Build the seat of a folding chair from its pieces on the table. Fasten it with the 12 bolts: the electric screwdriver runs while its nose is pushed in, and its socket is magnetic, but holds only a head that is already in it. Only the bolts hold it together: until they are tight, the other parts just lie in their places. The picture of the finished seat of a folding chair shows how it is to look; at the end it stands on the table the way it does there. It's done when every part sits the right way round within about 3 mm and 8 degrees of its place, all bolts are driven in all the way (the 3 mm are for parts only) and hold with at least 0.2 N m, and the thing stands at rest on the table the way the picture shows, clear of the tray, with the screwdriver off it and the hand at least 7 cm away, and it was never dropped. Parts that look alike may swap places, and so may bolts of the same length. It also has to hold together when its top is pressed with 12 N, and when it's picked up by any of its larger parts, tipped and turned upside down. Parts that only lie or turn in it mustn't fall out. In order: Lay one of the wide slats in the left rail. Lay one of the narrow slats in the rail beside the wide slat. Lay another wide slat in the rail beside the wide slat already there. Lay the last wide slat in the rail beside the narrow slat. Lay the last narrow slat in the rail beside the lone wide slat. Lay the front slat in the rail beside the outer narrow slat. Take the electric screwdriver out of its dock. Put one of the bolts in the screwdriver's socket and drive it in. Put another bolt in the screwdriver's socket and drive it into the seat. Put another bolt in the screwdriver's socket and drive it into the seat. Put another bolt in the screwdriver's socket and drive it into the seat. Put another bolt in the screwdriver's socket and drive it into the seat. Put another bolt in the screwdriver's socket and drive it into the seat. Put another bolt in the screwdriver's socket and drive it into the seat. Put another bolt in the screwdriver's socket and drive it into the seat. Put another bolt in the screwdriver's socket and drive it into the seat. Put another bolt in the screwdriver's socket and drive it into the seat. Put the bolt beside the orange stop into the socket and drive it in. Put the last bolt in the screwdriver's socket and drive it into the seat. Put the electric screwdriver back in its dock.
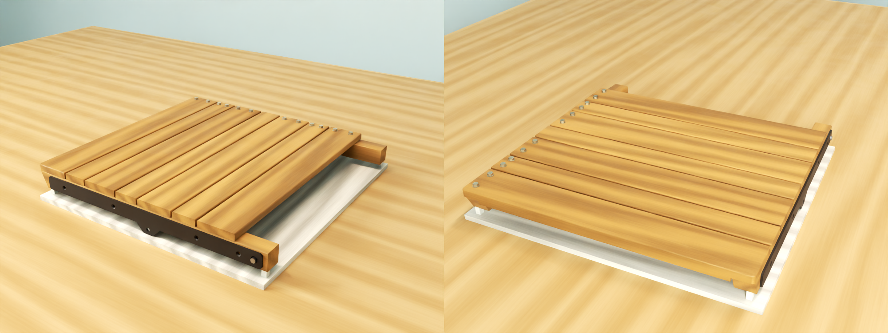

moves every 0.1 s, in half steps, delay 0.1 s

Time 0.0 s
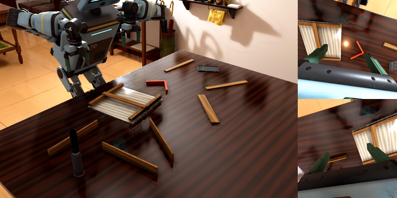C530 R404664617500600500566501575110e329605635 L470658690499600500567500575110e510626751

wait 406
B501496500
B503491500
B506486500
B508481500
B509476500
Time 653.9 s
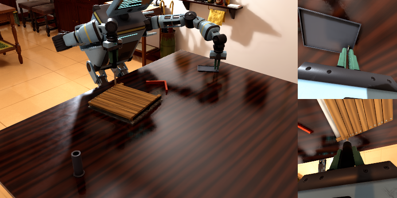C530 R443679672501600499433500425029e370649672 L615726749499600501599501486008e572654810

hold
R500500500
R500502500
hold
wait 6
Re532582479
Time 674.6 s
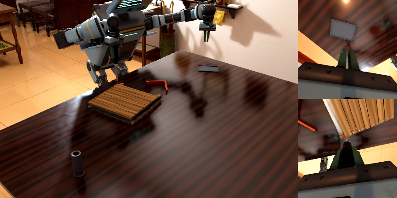C530 R445673677501600499434500425029e373644672 L596680765500600500401500513008e573651834

hold
hold
hold
hold
hold
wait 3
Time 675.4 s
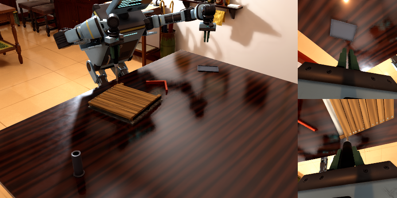C530 R445674677501600499434500425029e373645672 L596681765500600500401500513008e573651834

hold
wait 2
R502504499
R503510501
R503514501
R503512501
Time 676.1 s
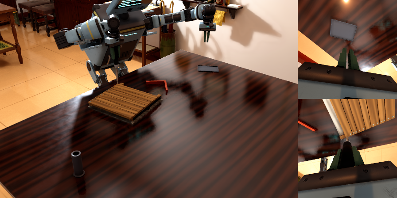C530 R446676677501600499434500425029e373645672 L596681765500600500401500513008e573651834

R503508501
R503506501
R500504500
hold
R500500500
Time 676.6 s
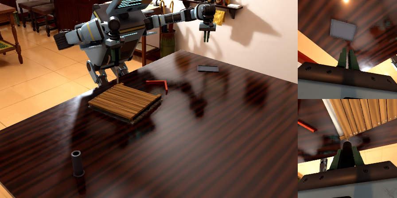C530 R446678677501600499434500425029e373646672 L596681765500600500401500513008e573651834

hold
R500502500
R500502500
R500502500
hold
R500500500
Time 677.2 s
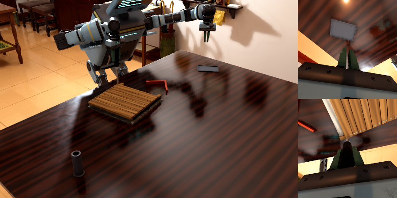C530 R446678677501600499434500425029e373647672 L596681765500600500401500513008e573651834

R500502500
hold
R500500500
R500500500
R500502500
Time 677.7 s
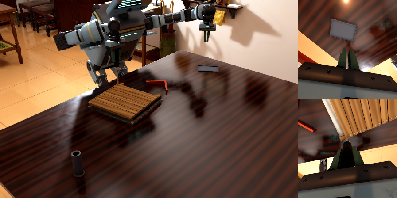C530 R446679677501600499434500425029e373647671 L596681765500600500401500513008e573651834

hold
R500502500
hold
R500504500
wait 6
R500506500
hold
R500508500
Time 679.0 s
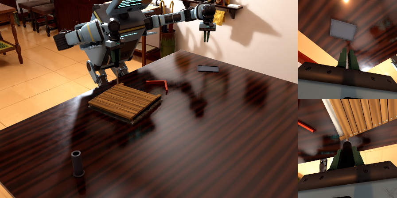C530 R446680677501600499434500425029e373647671 L596681765500600500401500513008e573651834

R502508499
R502508499
hold
hold
R500506500
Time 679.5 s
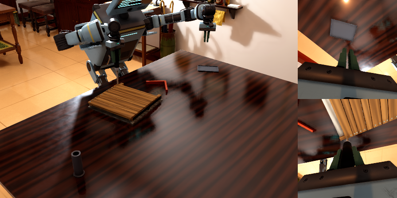C530 R446680677500600499434499425029e373647671 L596681765500600500401500513008e573651834

Re504524495
R500508500
hold
R500506500
hold
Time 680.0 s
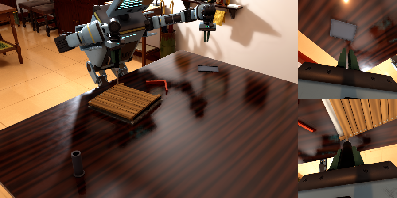C530 R446680677500600499433499425029e374650671 L596681765500600500401500513008e574652834

R502510499
hold
R500510500
hold
hold
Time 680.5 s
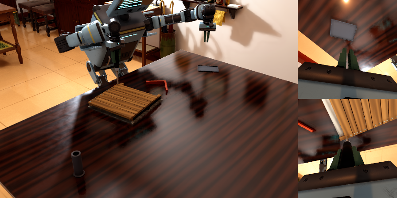C530 R446681677500600499433499425029e374650671 L596681765500600500401500513008e574652834

hold
R502510499
hold
hold
hold
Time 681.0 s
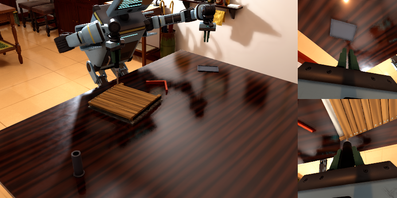C530 R446681677500600499433499425029e374650671 L596681765500600500401500513008e574652834

R500510500
hold
hold
hold
hold
